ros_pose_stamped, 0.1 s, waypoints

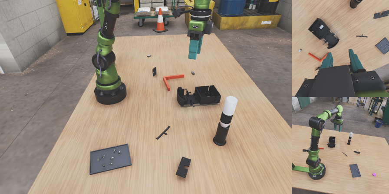R 400 -137 295, -3 -1 -100, -41 -91 2, 49. Camera 260 -793 579, -7 80 -60, 100 5 -5
pose: {position: {x: 0.3998, y: -0.1369, z: 0.2949}, orientation: {x: 0.978, y: -0.209, z: -0.013, w: 0.009}}
gripper: {position: 0.0490}

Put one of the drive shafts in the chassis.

pose: {position: {x: 0.4046, y: -0.1215, z: 0.2829}, orientation: {x: 0.961, y: -0.277, z: -0.017, w: 0.011}}
gripper: {position: 0.0349}
